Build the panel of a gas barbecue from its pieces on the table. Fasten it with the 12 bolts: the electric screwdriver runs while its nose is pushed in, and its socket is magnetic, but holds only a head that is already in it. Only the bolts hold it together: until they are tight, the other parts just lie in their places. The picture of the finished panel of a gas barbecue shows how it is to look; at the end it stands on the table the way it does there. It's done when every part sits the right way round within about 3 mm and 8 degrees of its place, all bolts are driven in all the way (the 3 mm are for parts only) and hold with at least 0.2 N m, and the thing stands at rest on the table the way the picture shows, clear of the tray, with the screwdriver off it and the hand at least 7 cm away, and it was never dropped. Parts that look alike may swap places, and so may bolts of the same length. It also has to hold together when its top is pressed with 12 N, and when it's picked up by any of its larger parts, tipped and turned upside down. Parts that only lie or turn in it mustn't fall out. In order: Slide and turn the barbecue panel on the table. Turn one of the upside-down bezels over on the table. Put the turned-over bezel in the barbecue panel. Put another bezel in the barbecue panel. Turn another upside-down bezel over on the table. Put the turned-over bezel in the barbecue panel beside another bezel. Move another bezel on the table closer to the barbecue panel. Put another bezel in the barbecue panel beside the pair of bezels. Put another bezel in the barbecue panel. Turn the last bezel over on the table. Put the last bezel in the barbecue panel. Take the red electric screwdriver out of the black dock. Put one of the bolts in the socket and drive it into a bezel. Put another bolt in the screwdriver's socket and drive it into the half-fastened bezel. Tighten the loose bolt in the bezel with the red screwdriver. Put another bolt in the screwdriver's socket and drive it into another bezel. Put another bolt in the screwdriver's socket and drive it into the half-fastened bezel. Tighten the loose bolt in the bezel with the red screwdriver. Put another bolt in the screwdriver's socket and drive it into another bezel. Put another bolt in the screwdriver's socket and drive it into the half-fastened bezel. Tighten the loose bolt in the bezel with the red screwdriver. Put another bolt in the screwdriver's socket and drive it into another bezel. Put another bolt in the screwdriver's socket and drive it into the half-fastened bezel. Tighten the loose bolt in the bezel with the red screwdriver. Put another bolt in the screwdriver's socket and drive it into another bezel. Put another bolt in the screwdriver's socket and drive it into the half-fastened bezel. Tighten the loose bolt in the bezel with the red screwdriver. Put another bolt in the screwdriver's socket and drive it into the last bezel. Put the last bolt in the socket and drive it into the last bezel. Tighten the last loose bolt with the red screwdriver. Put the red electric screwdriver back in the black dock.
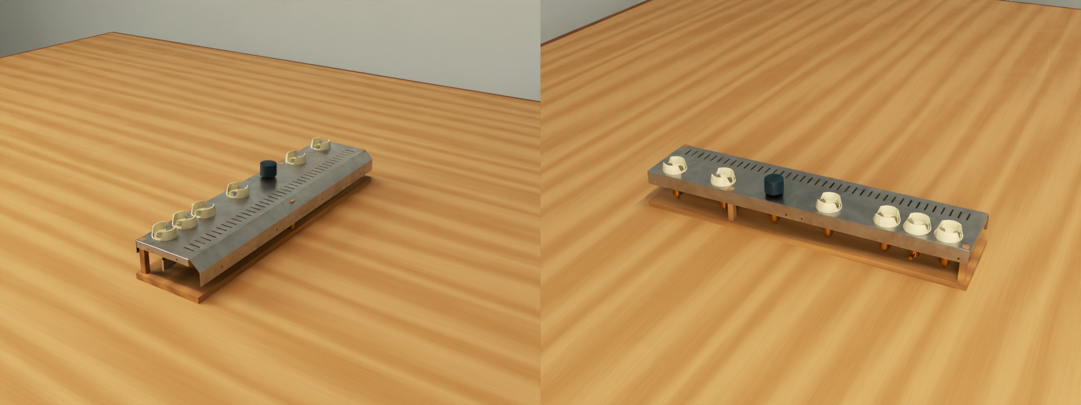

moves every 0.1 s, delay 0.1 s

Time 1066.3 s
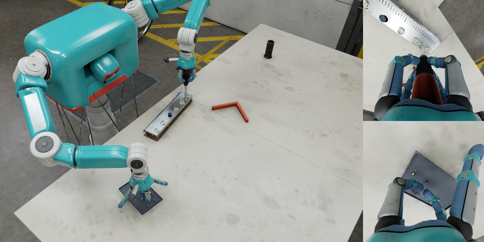C544 R470768425504600494448507585004t500491612i594500610m500508611r407500611e396709431 L509732557499600501422498562022t500519621i518500620m500483620r482500621e525653622

L499498502i470505479m503526483r529505480
Li470505479m503526483r529505480
L500498499i470505479m503526483r529505480
L500499498i470505479m503526483r529505480
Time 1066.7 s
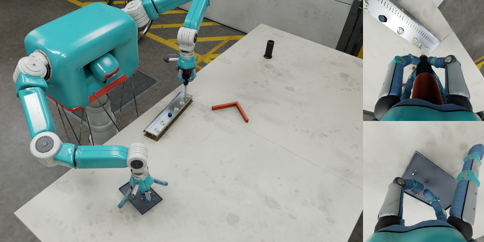C544 R470768425504600494448507585004t500491612i594500610m500508611r407500611e396709431 L509732557499600501422498562022t500519621i518500620m500483620r482500621e525653623

Li470505479m503526483r529505480
Li470505479m503526483r529505480
Li470505479m503526483r529505480
Li470505479m503526483r529505480
Li470505479m503526483r529505480
Li470505479m503526483r529505480
Li470505479m503526483r529505480
